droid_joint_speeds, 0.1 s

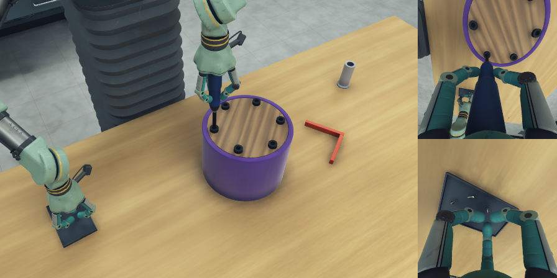R joints 65 47 -104 72 -115 63 -167, 491 -382 27, 0 0 -100, 100 0 0, 11, tips 0 -14 132, 12 7 132, -12 7 132. L joints 90 14 -88 81 -128 114 75, 537 34 328, 0 1 -100, 71 71 1, 25, tips 0 21 145, 20 -12 146, -16 -9 145. Torso joints 486. Base. Camera 1130 -340 973, -56 34 -76, 51 86 0

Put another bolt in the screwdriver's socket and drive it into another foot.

[0.00, 0.01, 0.00, 0.03, -0.02, 0.00, 0.02, 0.92, 0.000, 0.000, 0.000, 0.000, 0.000, 0.000, 0.000, 0.000, 0.000, -0.01, 0.06, 0.06, 0.08, 0.01, -0.03, 0.05, 0.79, 0.000, 0.016, 0.002, 0.013, -0.009, 0.003, -0.015, -0.007, 0.003, 0.000, 0.000, 0.000, 0.00]
